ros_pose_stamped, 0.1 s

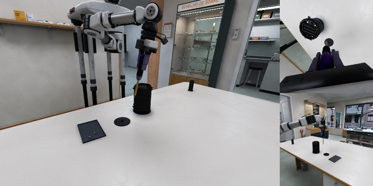R 772 -166 288, -14 -12 -98, 98 -18 -12, 35. Base. Camera 1242 -581 377, -71 62 -34, 65 76 3
pose: {position: {x: 0.7723, y: -0.1663, z: 0.2879}, orientation: {x: 0.762, y: 0.641, z: -0.094, w: 0.003}}
gripper: {position: 0.0351}
base: {forward: 0.0000, left: 0.0000, turn_left: 0.000}

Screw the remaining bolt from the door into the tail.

pose: {position: {x: 0.7464, y: -0.1488, z: 0.3351}, orientation: {x: 0.675, y: 0.735, z: -0.064, w: -0.009}}
gripper: {position: 0.0005}
